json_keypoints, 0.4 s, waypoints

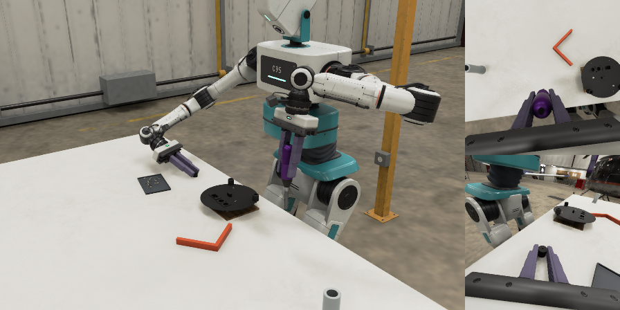R 371 -237 19, -40 81 -43, 90 44 0, 21. L 360 334 236, 17 0 -98, 5 -100 0, 33. Base. Camera 1081 1237 751, -48 -79 -38, -85 52 -2
{"right": {"points": [418.2, -334.5, 71.2, 352.2, -246.3, 19.4, 389.0, -228.3, 19.2]}, "left": {"points": [338.9, 333.5, 353.7, 360.9, 307.4, 235.6, 358.3, 360.7, 235.4]}, "base": [0.0, 0.0, 0.000]}

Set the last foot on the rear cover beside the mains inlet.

{"right": {"points": [419.0, -335.2, 90.0, 362.2, -243.3, 36.8, 380.3, -234.4, 36.5]}, "left": {"points": [338.7, 333.4, 354.8, 360.5, 312.4, 236.7, 358.4, 355.5, 236.5]}}
